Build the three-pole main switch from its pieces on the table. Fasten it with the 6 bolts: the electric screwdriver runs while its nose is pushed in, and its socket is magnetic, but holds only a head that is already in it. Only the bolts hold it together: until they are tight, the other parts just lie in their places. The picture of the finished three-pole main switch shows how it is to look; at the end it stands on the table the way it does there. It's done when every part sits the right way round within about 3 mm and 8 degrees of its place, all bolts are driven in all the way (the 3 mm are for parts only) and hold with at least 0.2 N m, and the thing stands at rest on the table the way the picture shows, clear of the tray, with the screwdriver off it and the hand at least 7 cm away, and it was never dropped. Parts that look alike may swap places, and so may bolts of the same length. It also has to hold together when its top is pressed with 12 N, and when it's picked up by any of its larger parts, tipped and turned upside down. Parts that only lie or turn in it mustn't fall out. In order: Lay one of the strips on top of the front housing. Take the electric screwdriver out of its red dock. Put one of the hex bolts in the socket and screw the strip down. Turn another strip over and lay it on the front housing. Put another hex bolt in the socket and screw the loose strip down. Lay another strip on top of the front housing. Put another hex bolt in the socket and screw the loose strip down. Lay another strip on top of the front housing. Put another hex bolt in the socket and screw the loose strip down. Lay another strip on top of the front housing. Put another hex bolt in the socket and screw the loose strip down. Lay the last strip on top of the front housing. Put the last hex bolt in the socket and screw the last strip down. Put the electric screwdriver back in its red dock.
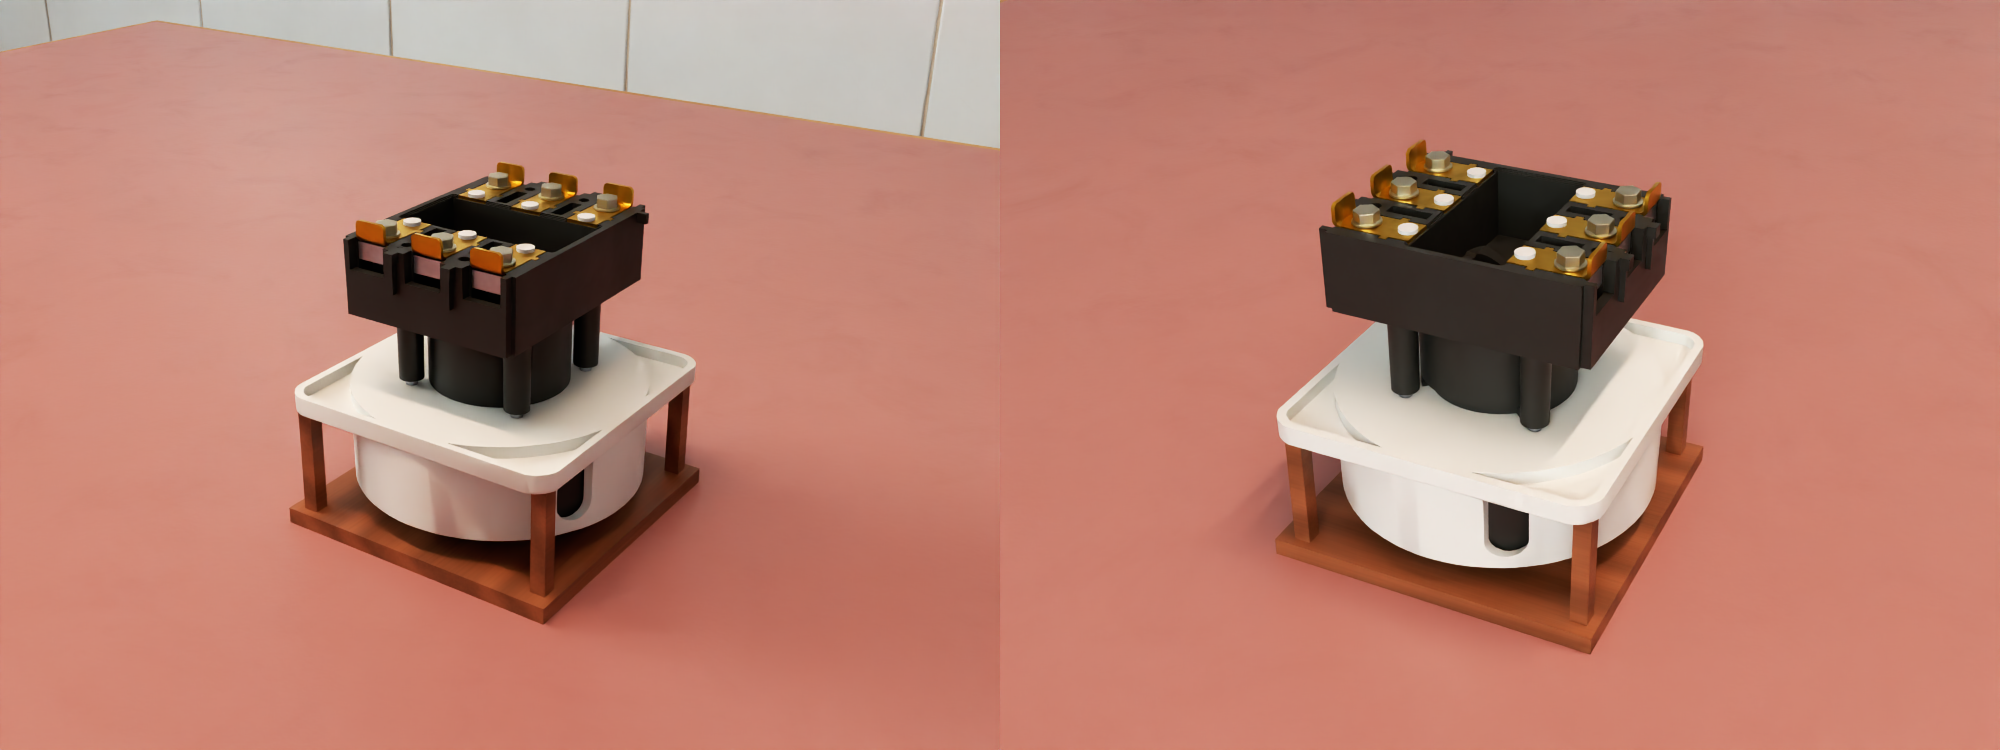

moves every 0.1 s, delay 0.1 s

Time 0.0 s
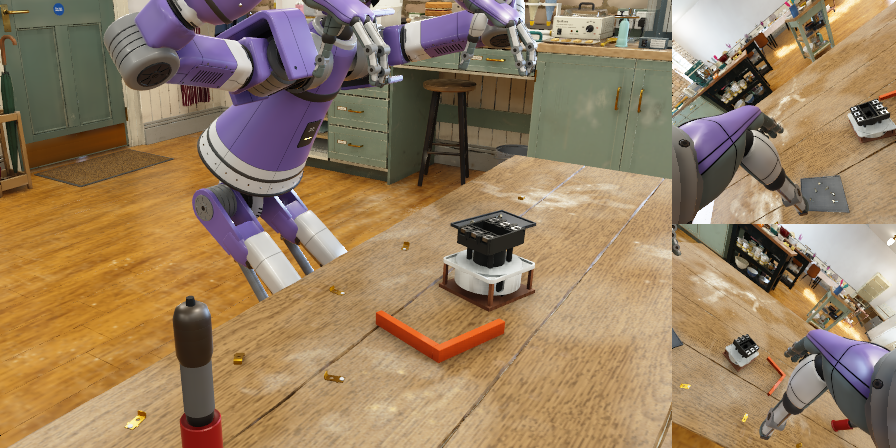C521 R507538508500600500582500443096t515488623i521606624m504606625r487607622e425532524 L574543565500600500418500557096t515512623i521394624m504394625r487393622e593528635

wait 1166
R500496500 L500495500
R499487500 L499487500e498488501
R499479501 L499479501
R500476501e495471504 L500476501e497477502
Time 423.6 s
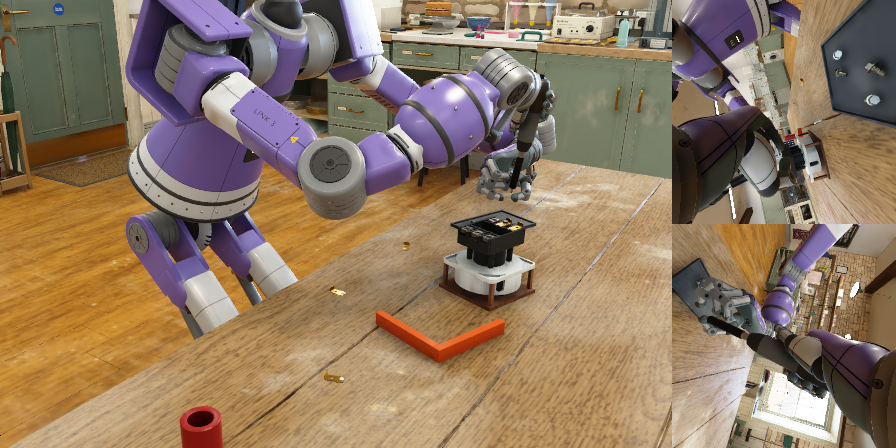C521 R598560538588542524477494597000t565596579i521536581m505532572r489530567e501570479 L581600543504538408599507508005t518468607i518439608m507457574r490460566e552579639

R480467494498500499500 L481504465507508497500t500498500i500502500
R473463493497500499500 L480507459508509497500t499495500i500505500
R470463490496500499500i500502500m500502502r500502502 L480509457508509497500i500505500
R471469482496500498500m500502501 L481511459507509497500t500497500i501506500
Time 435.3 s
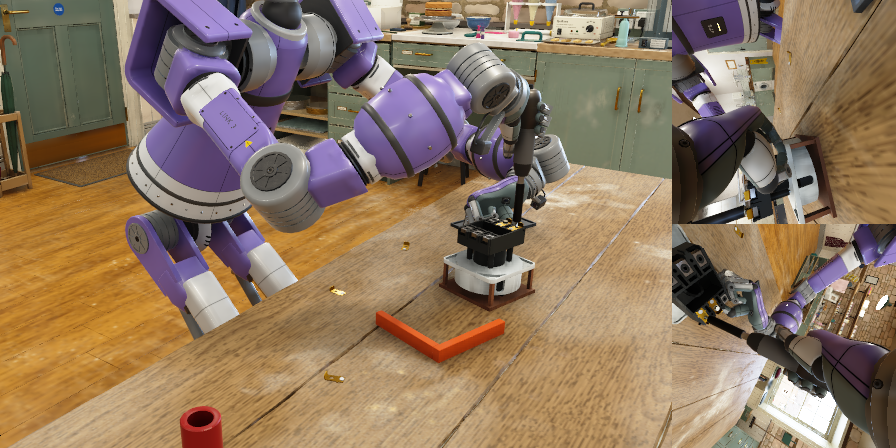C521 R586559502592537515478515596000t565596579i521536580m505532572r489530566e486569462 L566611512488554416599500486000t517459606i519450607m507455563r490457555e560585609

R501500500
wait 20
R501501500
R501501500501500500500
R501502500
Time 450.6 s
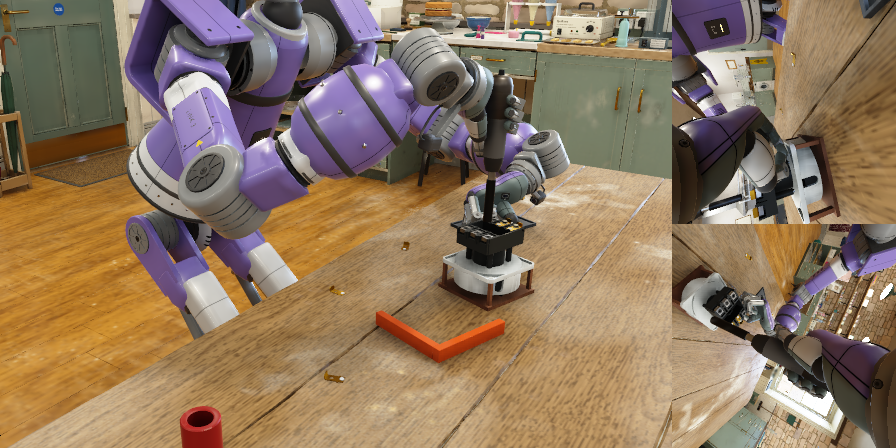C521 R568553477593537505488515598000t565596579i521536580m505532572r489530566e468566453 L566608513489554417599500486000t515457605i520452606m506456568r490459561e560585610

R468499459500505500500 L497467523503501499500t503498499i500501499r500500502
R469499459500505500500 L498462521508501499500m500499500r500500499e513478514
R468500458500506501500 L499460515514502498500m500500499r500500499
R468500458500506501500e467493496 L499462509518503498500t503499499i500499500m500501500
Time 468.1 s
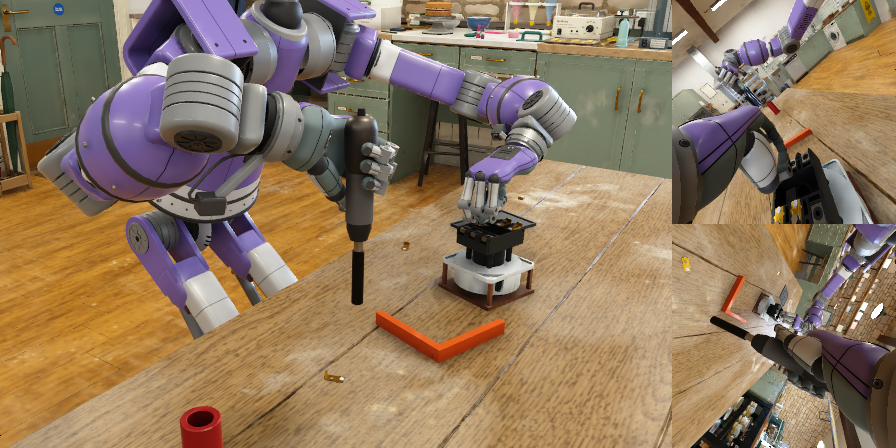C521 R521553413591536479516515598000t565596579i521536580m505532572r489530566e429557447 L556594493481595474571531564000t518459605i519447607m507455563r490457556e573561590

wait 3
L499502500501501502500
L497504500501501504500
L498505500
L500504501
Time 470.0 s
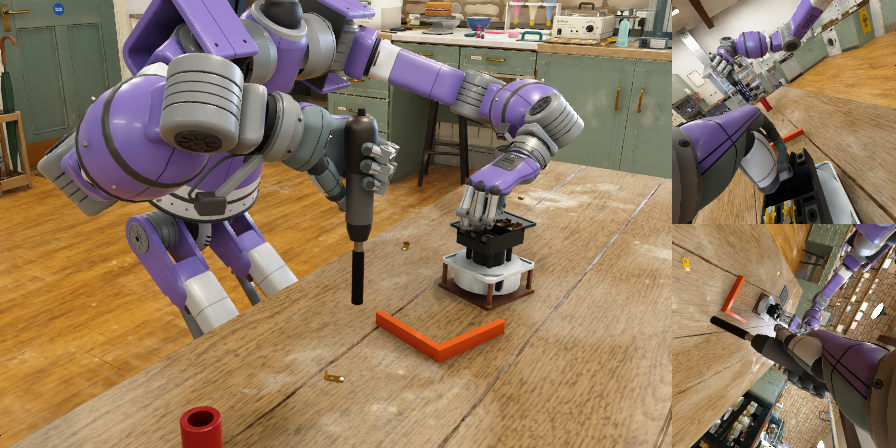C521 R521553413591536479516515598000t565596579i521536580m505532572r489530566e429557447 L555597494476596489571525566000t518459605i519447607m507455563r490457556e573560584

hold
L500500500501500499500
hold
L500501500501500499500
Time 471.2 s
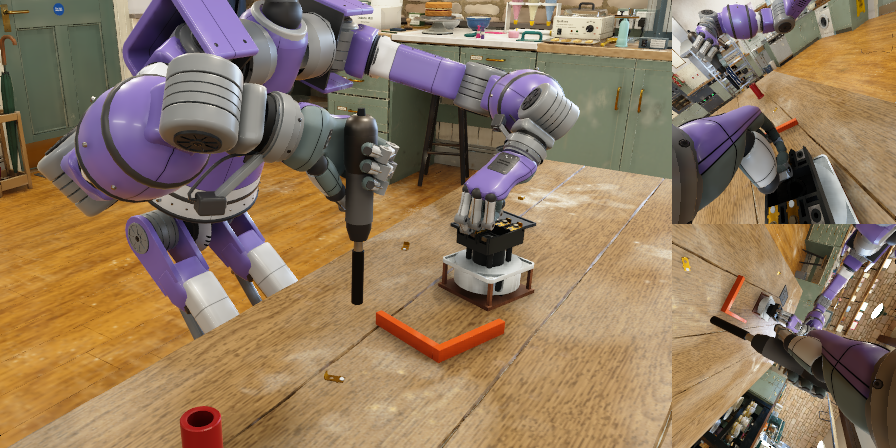C521 R521553413591536479516515598000t565596579i521536580m505532572r489530566e429557447 L556598494487599499573510568000t518459605i519447607m507455563r490457556e573556581

L499500501499504499500
hold
L500501500500498500500
L501501499500496501500
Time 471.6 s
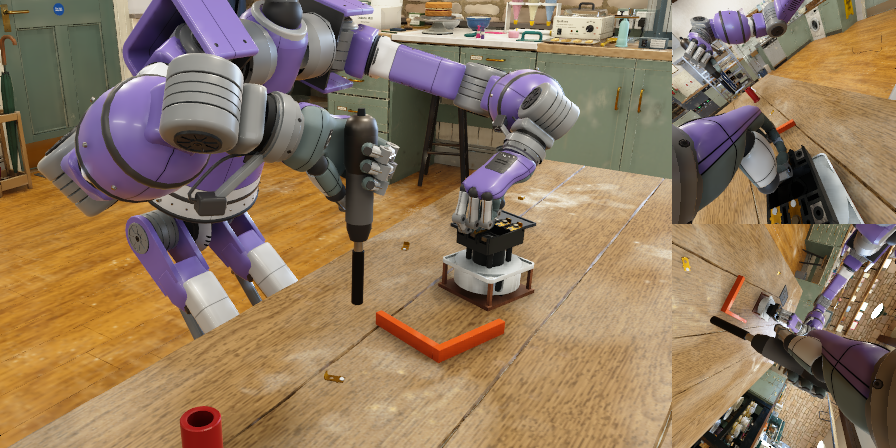C521 R521553413591536479516515598000t565596579i521536580m505532572r489530566e429557447 L556598494488599498576511564000t518459605i519447607m507455563r490457556e573556580

hold
L500500500
hold
Li500502499
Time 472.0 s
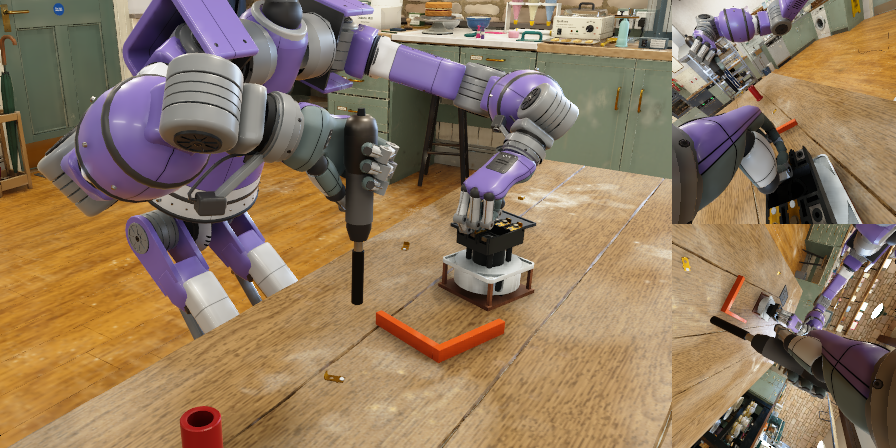C521 R521553413591536479516515598000t565596579i521536580m505532572r489530566e429557447 L556598494487599498574511566000t518459605i519447607m507455563r490457556e573556581

Lt500499500i500501500
L500499500t500501500i500499500
Lt500502500i500498500
Lt500503500i500498500
Lt500503500i500497500
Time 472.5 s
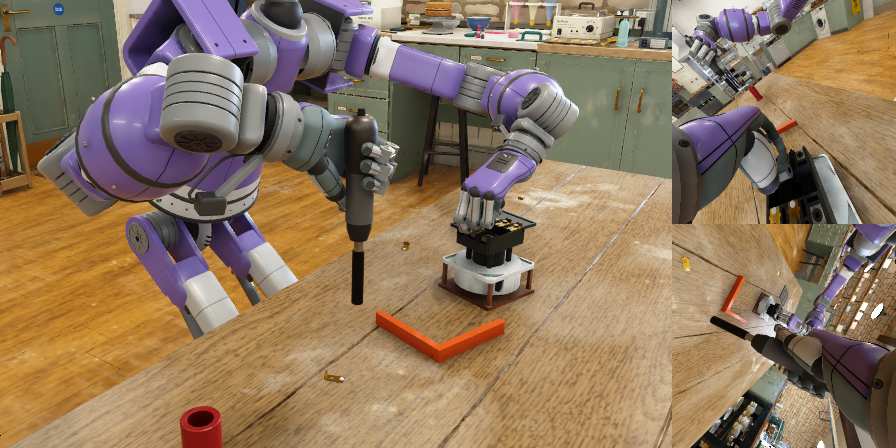C521 R521553413591536479516515598000t565596579i521536580m505532572r489530566e429557447 L556598494487599498574511566000t518461606i519446607m507455563r490457556e573556581

Li500497500m500501504r500501504
Li499497500m500501507r500503506
L500499500t500502500r500501505
L501492499r500501503
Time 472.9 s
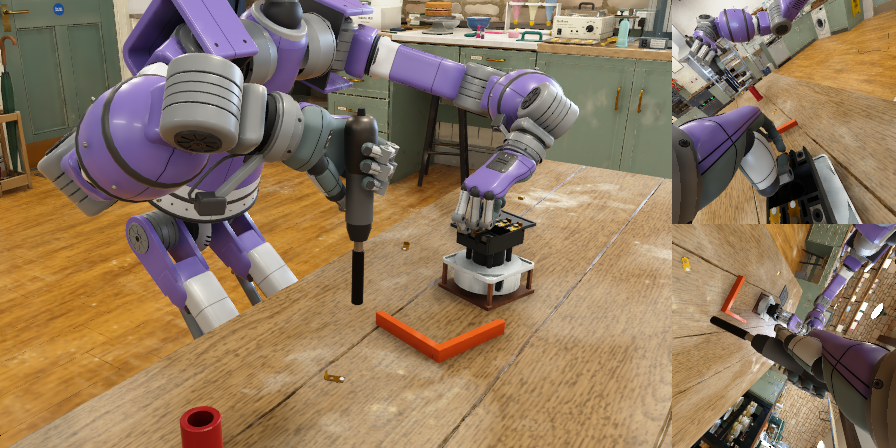C521 R521553413591536479516515598000t565596579i521536580m505532572r489530566e429557447 L556597494487599498574511566000t518463605i519442607m507456567r490459559e573556581

L502485498500500499500t500502501m500500502r500500502e503488498
L502482497501500496500m499500502r500500503
L502483496501501493500i500499501m499500502r500500503
L501488496501502492500i500499500m500500502
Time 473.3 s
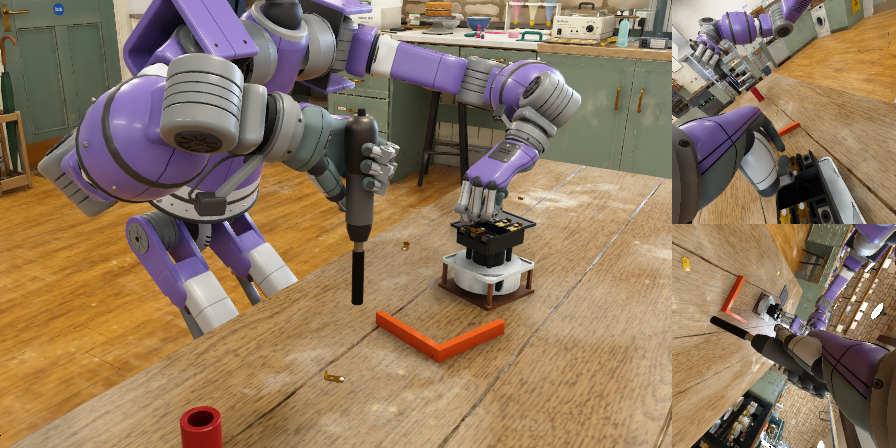C521 R521553413591536479516515598000t565596579i521536580m505532572r489530566e429557447 L556593493490599498574509567002t518465606i518441607m507456571r490459563e574552580

L501494498500502493500m500500502
Lm500500502r500500501
L500499500500501499500
L500500500
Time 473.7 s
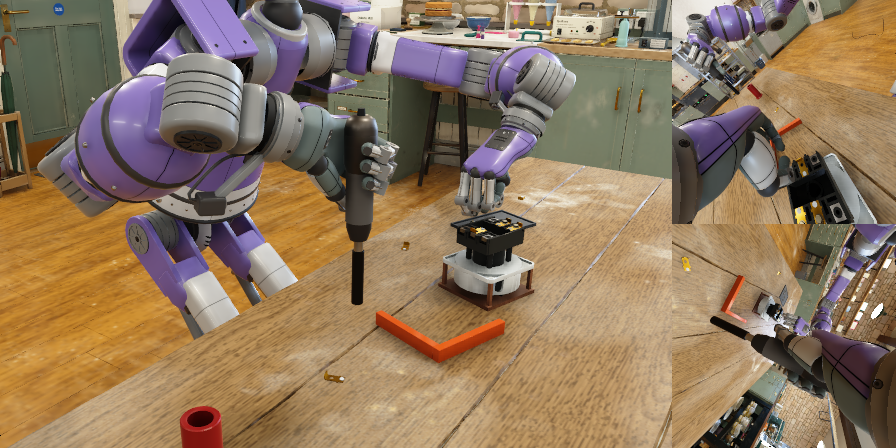C521 R521553413591536479516515598000t565596579i521536580m505532572r489530566e429557447 L557589492499600499576502565003t518466606i518440608m506457573r490460565e574549578

hold
hold
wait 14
L499501501
L498506502
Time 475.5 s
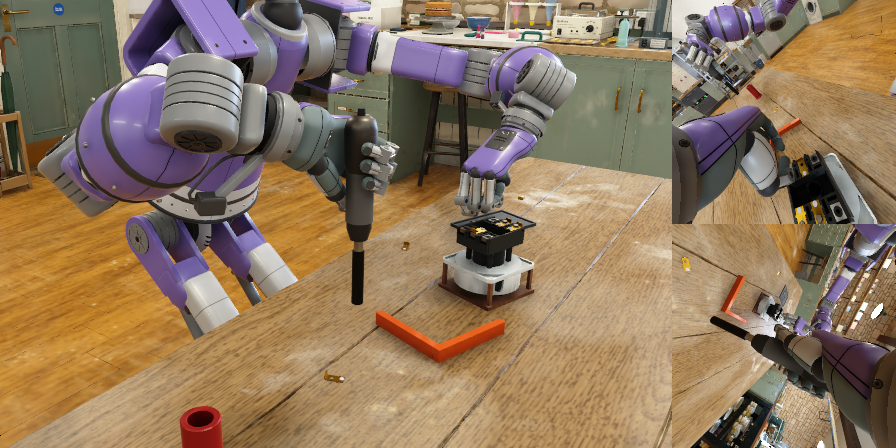C521 R521553413591536479516515598000t565596579i521536580m505532572r489530566e429557447 L557589492499600499577502564003t518466606i518440608m506457574r490460566e574549578

L498511504
L497514505
L497514504
L498512502
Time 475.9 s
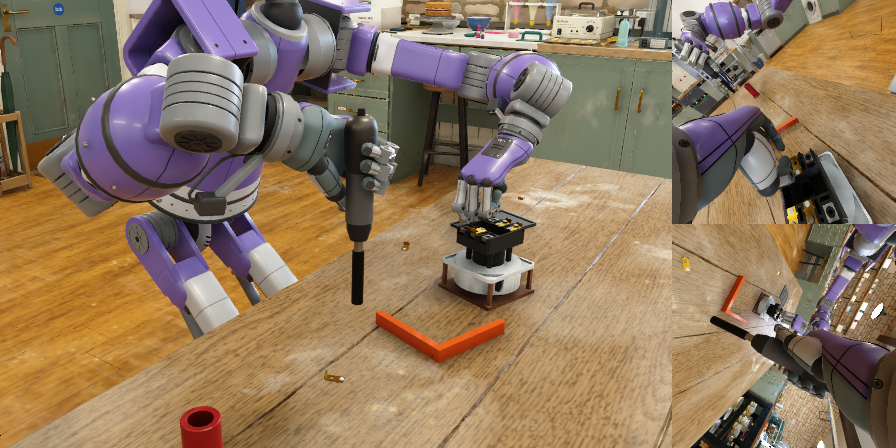C521 R521553413591536479516515598000t565596579i521536580m505532572r489530566e429557447 L556593493499600499577502564003t518466606i518440608m506457574r490460566e574551580

L500509501
L500506501
L500504501
L500502500
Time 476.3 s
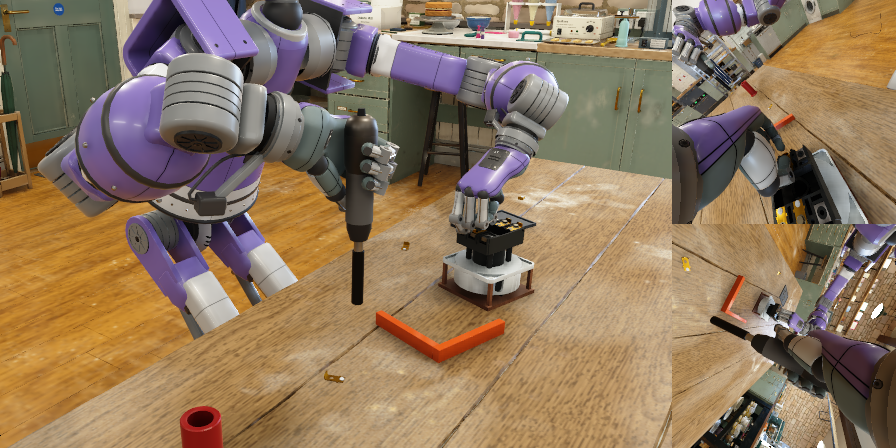C521 R521553413591536479516515598000t565596579i521536580m505532572r489530566e429557447 L556597494499600499577502564003t518466606i518440608m506457574r490460566e574553580

L500502500
hold
Lt499500500
Lt499501501
L500501500
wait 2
L500502500
L500503500
hold
Lt500501501
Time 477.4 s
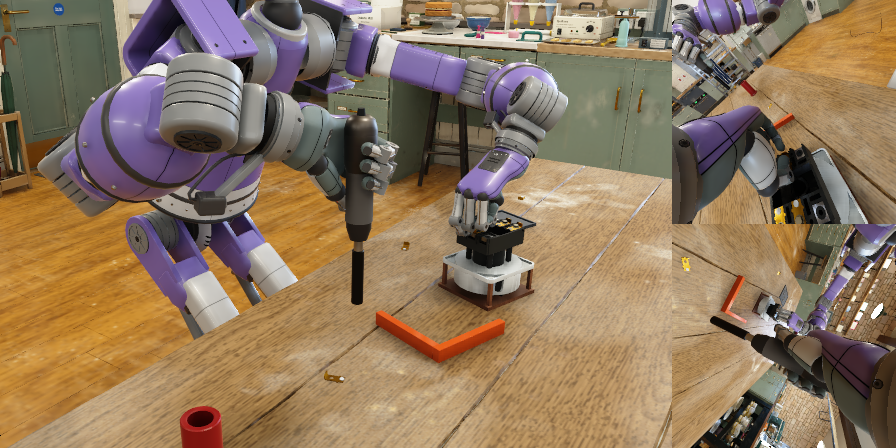C521 R520553413591536479516515598000t565596579i521536580m505532572r489530566e429557447 L556598494499600499577501564002t517465606i518440608m506457574r490459566e574554580

Lt500499500i500502499m500500499r500500499
Lt501497499i501504498m500500497r500500497
Lm500500497
Lt500497499i500503499m500500497r500500497
Lt500498500m500500497r500500497
Lm500500497r500500497
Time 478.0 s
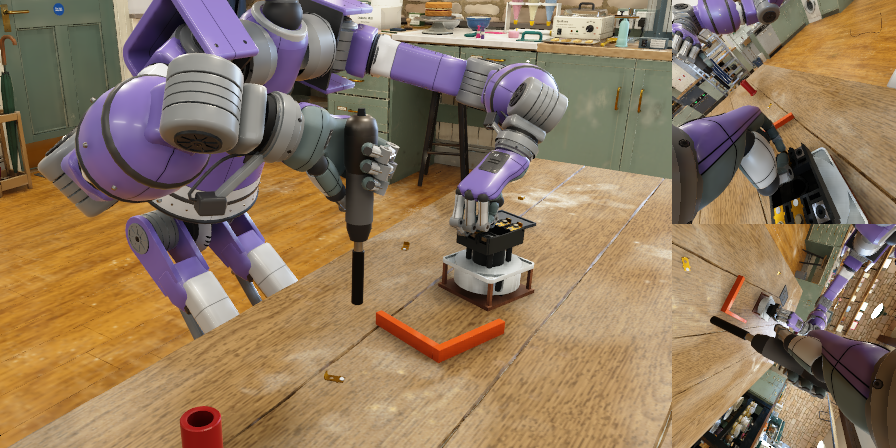C521 R521553413591536479516515598000t565596579i521536580m505532572r489530566e429557447 L556598494499600499577501564000t518462604i519444606m506457571r490459563e574554580

Li500501500m500500497r500500497
Lm500500497r500499497
Lt500499500i500502500m500500497
Lt500498500m500500497r500499498
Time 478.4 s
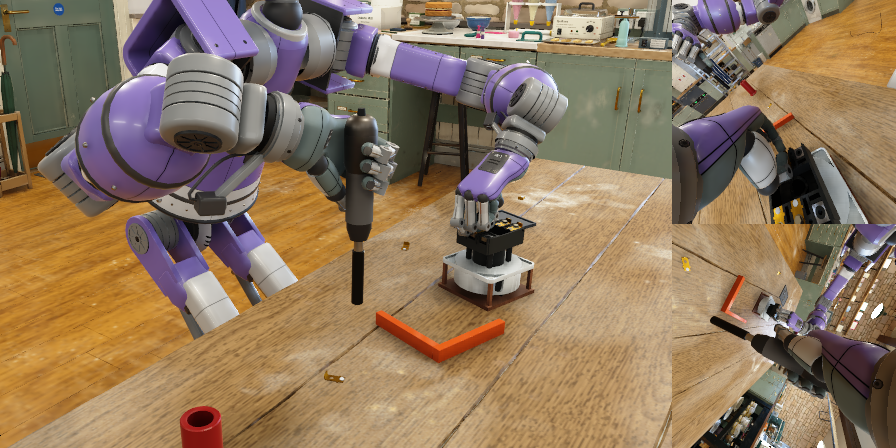C521 R521553413591536479516515598000t565596579i521536580m505532572r489530566e429557447 L556598494499600499577502564000t518460604i519445606m506457566r490459559e574554580

Lm500499498r500499498
Li500502500
Lm500499499r500499499
hold
Lt500498500
Li500502499
hold
L500498500
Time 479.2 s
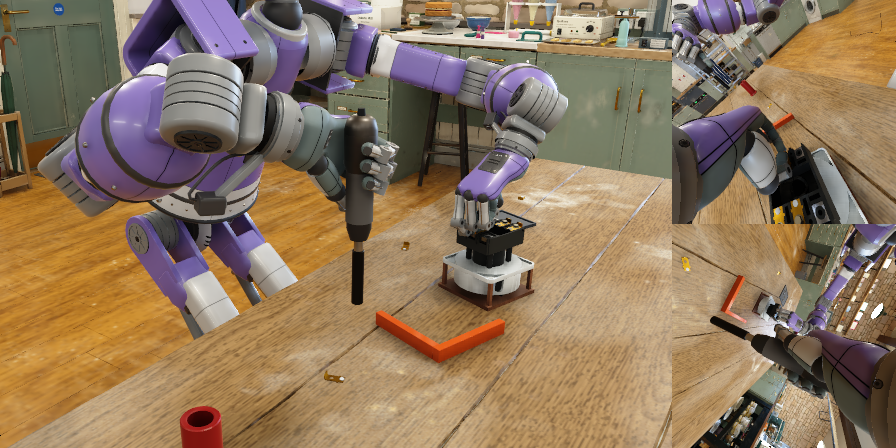C521 R521553413591536479516515598000t565596579i521536580m505532572r489530566e429557447 L556598494499600499577502564000t517459604i519446607m506455563r490457556e574554580

L499494500t501498500
L500491499498499501500i501503499
L501491499496499502500
L501494500493499505500t500497499
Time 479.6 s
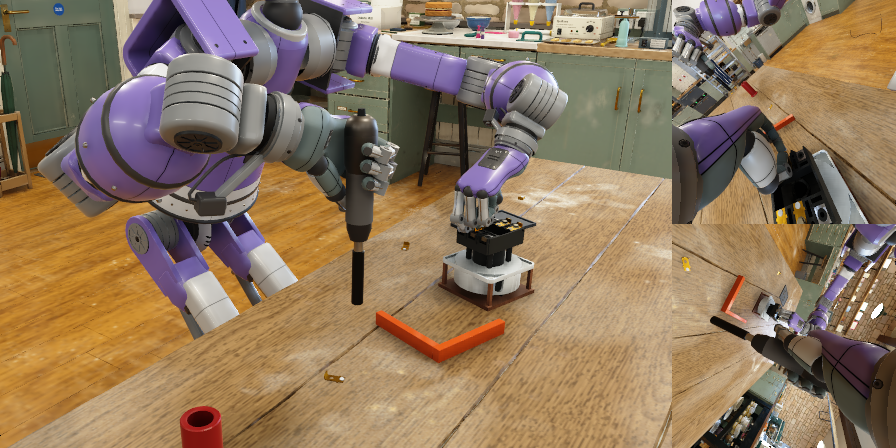C521 R521553413591536479516515598000t565596579i521536580m505532572r489530566e429557447 L556596494498600498576502565000t518459605i519446607m506455563r490457556e574553581

L501496501490499508500e501509515
L502498501489498509500i500503498
L502499502489498509500
L501501502490499508500
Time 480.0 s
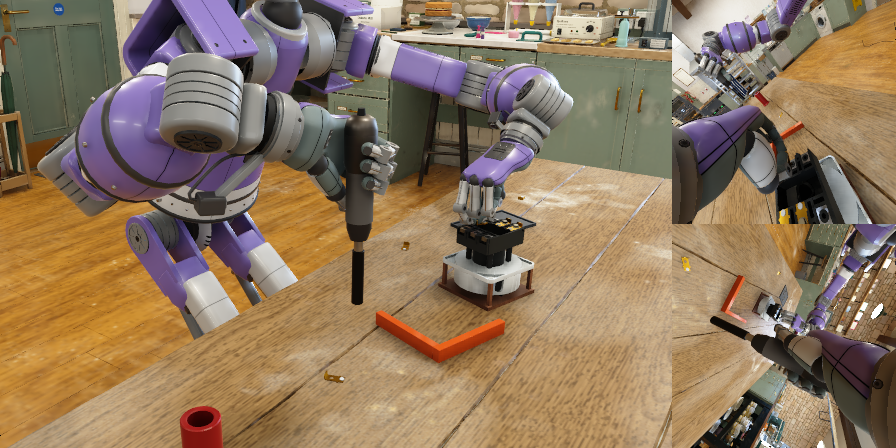C521 R521553413591536479516515598000t565596579i521536580m505532572r489530566e429557447 L556594493489598485574518565000t518459605i519447607m506455563r490457556e574556586

L500501501493500505500t501497499
L500500500496500503500
hold
hold
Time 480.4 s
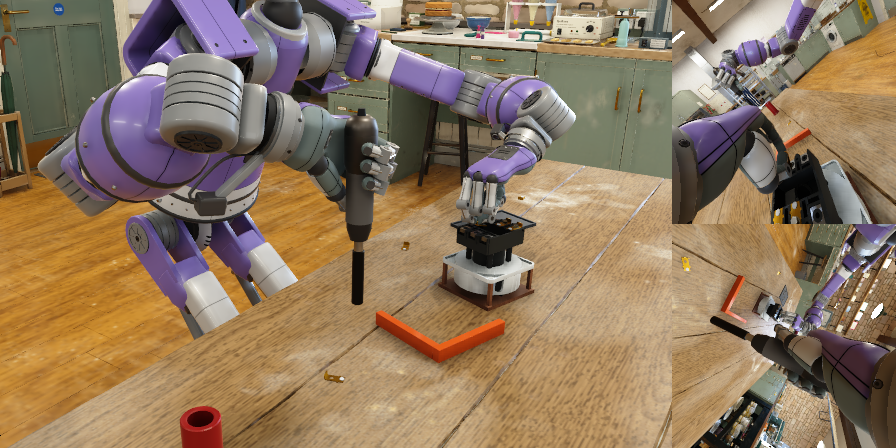C521 R521553413591536479516515598000t565596579i521536580m505532572r489530566e429557447 L556594493481595474571531563000t517459605i519446607m506455563r490457556e573562590

hold
hold
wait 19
L500501501499501499500
L499503501498505499500
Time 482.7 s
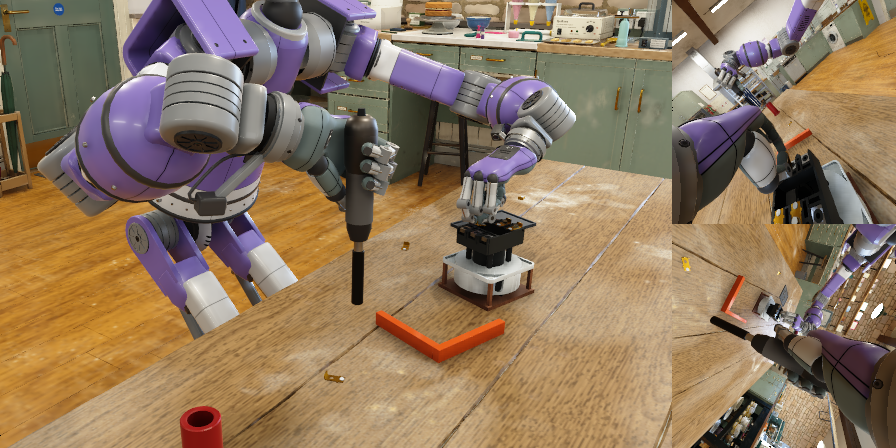C521 R521553413591536479516515598000t565596579i521536580m505532572r489530566e429557447 L556594493481595474571531563000t518459605i519446607m506455563r490457556e573562590

L499505501497506499500
L499505500498504499500
L500503500
L500501500
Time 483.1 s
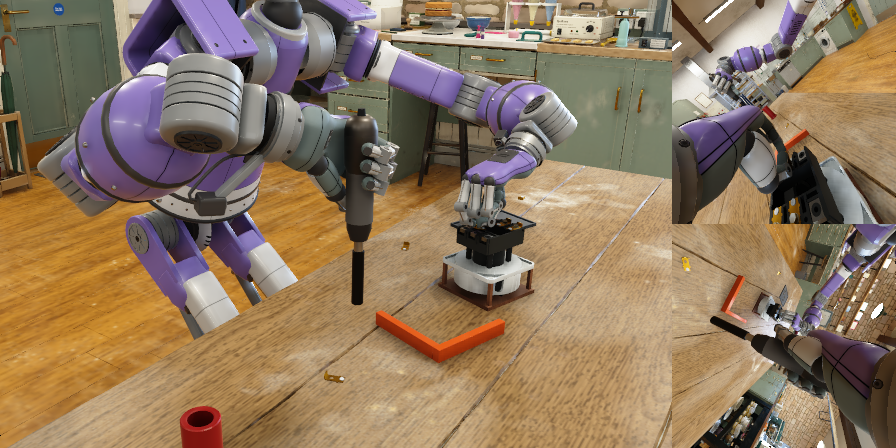C521 R521553413591536479516515598000t565596579i521536580m505532572r489530566e429557447 L556596493481594472575532557000t518459605i519446607m506455563r490457556e573563590

L500501500
L499501500501499500500
L499501501501499501500
L499500501501499501500
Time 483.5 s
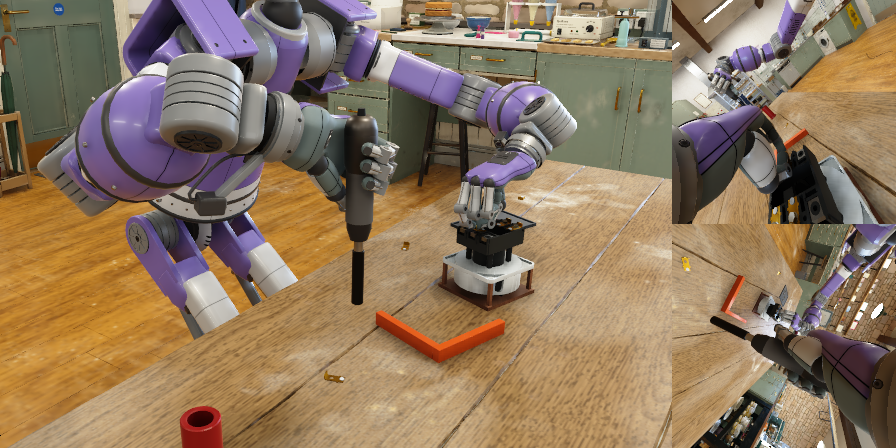C521 R521553413591536479516515598000t565596579i521536580m505532572r489530566e429557447 L555596493481594473575532558000t518459605i519446607m506455563r490457556e572563589

L500500501503499501500
L500500500505501501500i501504498
L500501499507502501500
L500502499508502500500
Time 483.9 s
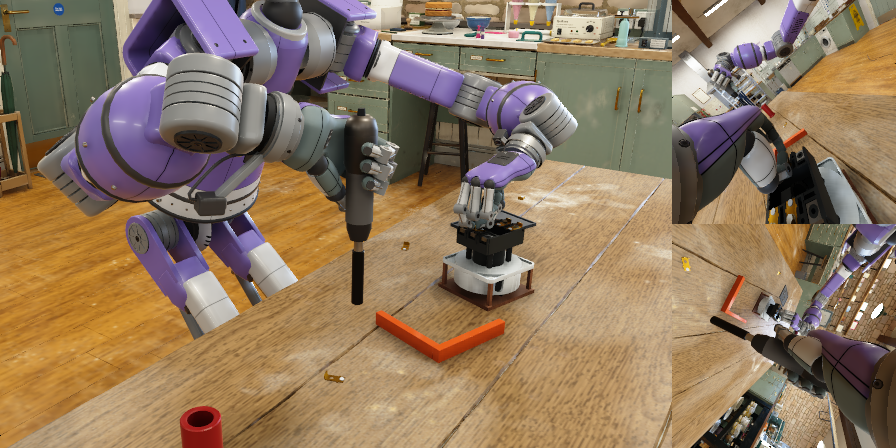C521 R521553413591536479516515598000t565596579i521536580m505532572r489530566e429557447 L555596494480595477575531559000t518459605i519446607m506455563r490457556e573563588

L501501499508502498500
L501501499506502497500
L500501500504501497500
L500500500
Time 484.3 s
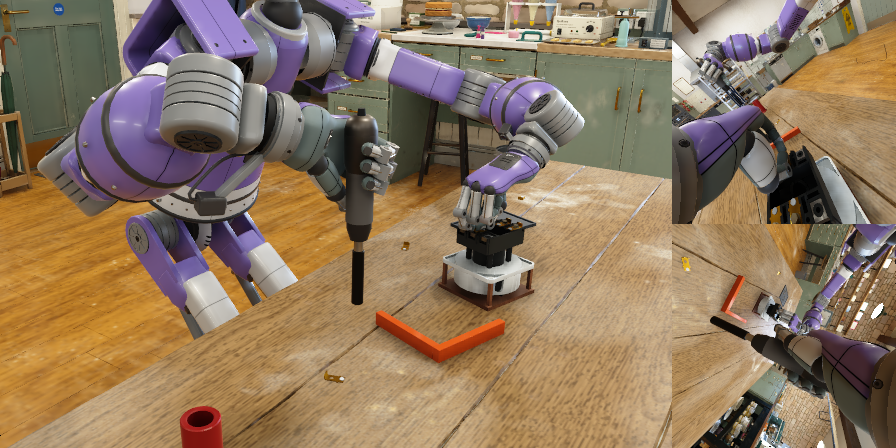C521 R521553413591536479516515598000t565596579i521536580m505532572r489530566e429557447 L556597494481597488577523560000t518459605i519446607m506455563r490457556e572560583

L500500500501500499500
L501501500501500499500
L501501500501500498500
L500501500502500497500
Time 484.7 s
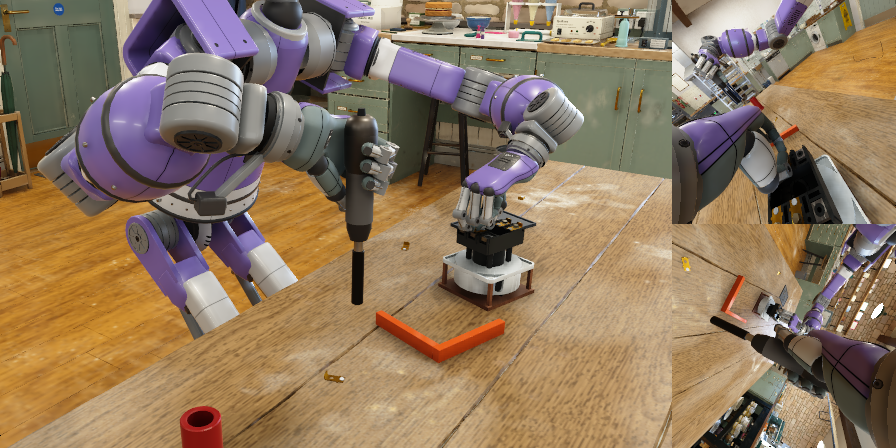C521 R521553413591536479516515598000t565596579i521536580m505532572r489530566e429557447 L556597494483598490577520560000t518459605i519446607m506455563r490457556e573559582

L500501500503499496500
L500501499504498496500e502491497
L500502499504499496500
L500501500
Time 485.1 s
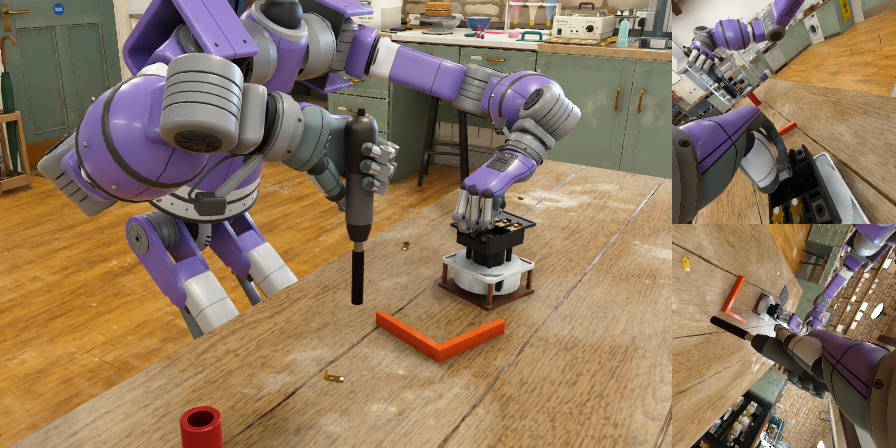C521 R521553413591536479516515598000t565596579i521536580m505532572r489530566e429557447 L556598494488599494577513562000t518459605i519446607m506455563r490457556e573556581

L500501501500502499500
L499501501498505499500
L498500501497506499500
hold
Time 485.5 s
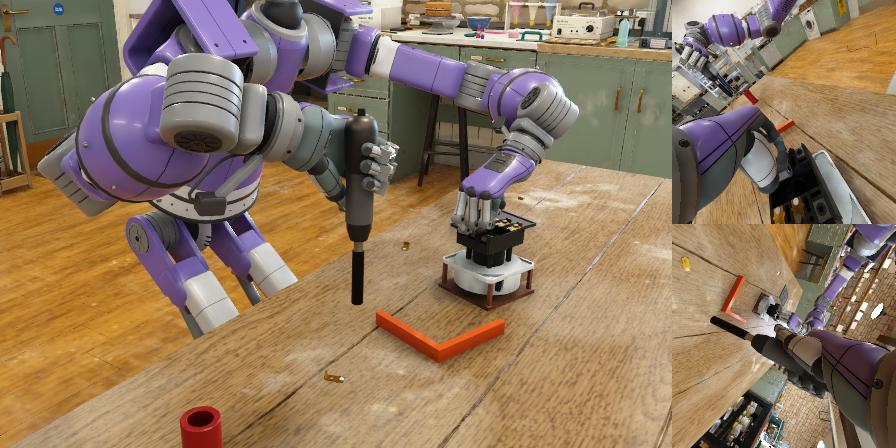C521 R521553413591536479516515598000t565596579i521536580m505532572r489530566e429557447 L556598494491599495580510560000t518459605i519446607m506455563r490457556e573556580

L499500501500500500500
L500500500501497500500
L500500500501496500500
hold
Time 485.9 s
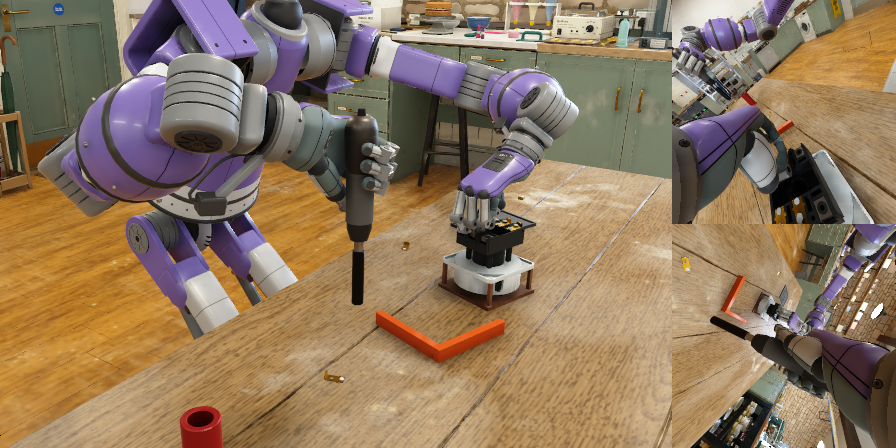C521 R521553413591536479516515598000t565596579i521536580m505532572r489530566e429557447 L556598494491599495580510559000t518459605i519447607m506455563r490457556e573556580

L500499500
hold
Lt500498499i500502499
Lt500499500i500501500
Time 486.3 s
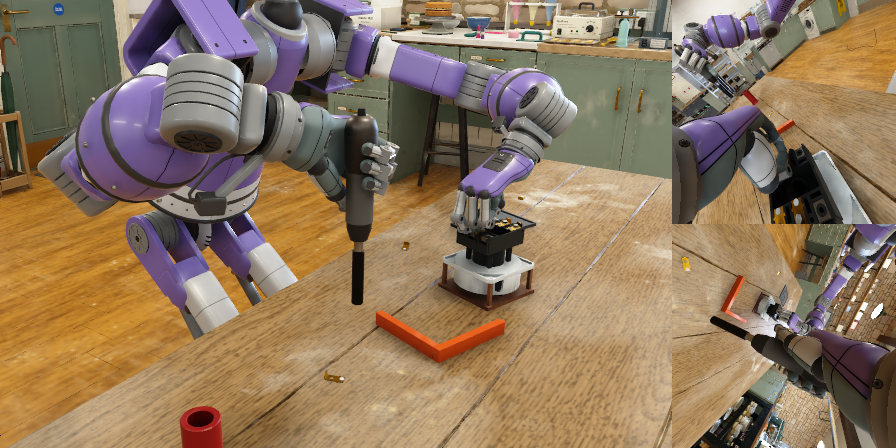C521 R521553413591536479516515598000t565596579i521536580m505532572r489530566e429557447 L556598494491599495579510560000t518459605i519447607m506455563r490457556e573556581

Lt500501500i500499500
Lt500502500i500498500
hold
hold
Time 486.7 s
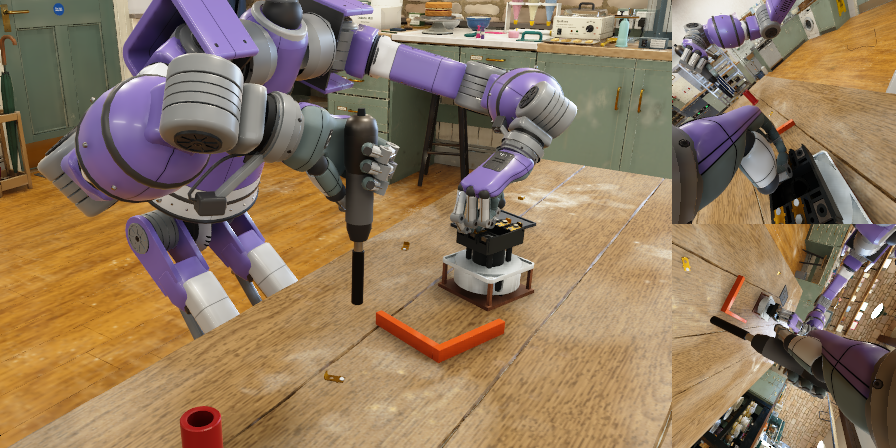C521 R521553413591536479516515598000t565596579i521536580m505532572r489530566e429557447 L556598494491599495579510560000t517460605i519445608m506455563r490457556e573556581

Lt500503500i499497500m500501505r500502504
Lt500503501m500500506r500503506
Lm500500506r500502507
Li500499500m500500502r500501506
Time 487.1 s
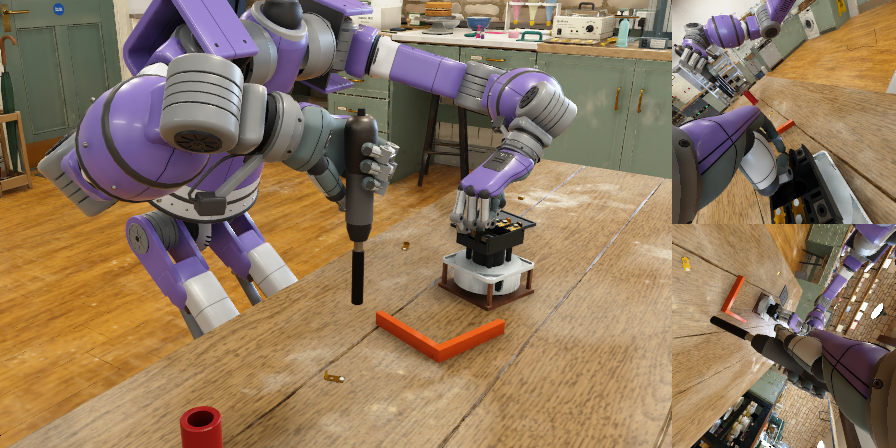C521 R521553413591536479516515598000t565596579i521536580m505532572r489530566e429557447 L556598494491599495579510560000t517463606i518442608m506456567r490459559e573556581

L500497500t500502500i500499500m500500502
L501491499t500503500i500499500m500500502
L502485498t500502500
L503483496501498497500m500500502
